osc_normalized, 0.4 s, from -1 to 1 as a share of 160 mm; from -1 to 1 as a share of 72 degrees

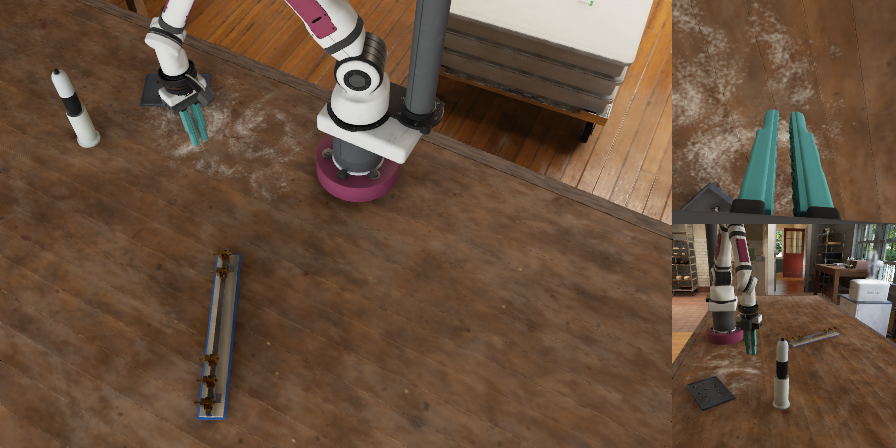R 124 -299 820, 3 9 -100, 94 -34 0, 10. Camera 763 382 1848, -48 -27 -84, -49 87 -1

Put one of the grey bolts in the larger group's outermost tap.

[-0.384, -0.377, -0.028, 0.017, -0.014, -0.212, 0.75]
